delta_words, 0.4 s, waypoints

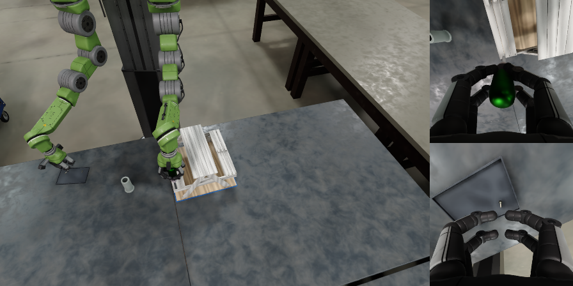R -768 1114 730, 3 100 8, -94 0 34, 11, tips 18 -13 130, 18 14 131, -18 13 130, -18 -13 130. L -176 922 563, -5 100 -3, 100 5 0, 7, tips 22 10 142, 18 -13 143, -18 -6 141, -18 11 142. Base. Camera 1909, 0 78 62, 100 0 0

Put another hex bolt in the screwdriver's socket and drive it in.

R right 1 near 1 tipaway 0 open 1t500500500i500500500m500501501r500499501 L up 7 away 1 tipaway 0 close 7t496486491i500527485m500519487r500474485 B500500500
